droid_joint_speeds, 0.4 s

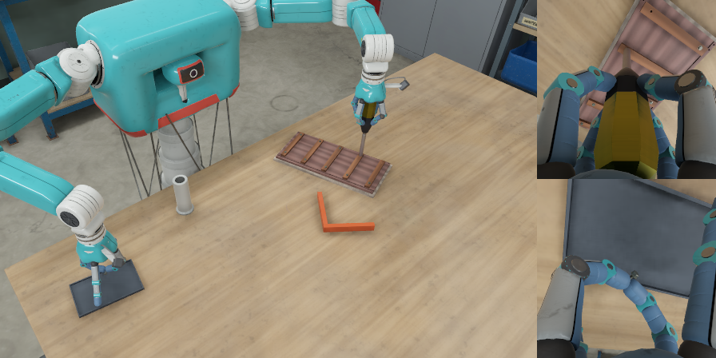R joints 55 85 -64 102 -91 74 -22, 430 -452 27, 0 0 -100, -62 -79 0, 0, tips 0 -6 111, 86 0 116, 0 6 111, -86 0 116. L joints 84 63 -70 85 -85 91 44, 538 318 154, 2 1 -100, 100 9 2, 26, tips 0 21 120, 21 0 121, 0 -19 120, -19 0 120. Torso joints 351. Base. Camera 1157 -585 903, -55 48 -68, 66 75 0

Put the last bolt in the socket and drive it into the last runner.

[0.00, 0.00, 0.00, 0.01, 0.00, 0.00, 0.01, 1.00, 0.000, 0.000, 0.000, 0.000, 0.000, 0.000, 0.000, 0.000, 0.000, 0.000, 0.000, 0.000, 0.00, 0.00, 0.00, 0.00, 0.00, 0.00, 0.00, 0.91, 0.000, 0.000, 0.000, 0.000, 0.000, 0.000, 0.000, 0.000, 0.000, 0.000, 0.000, 0.000, 0.000, 0.000, 0.000, 0.000]
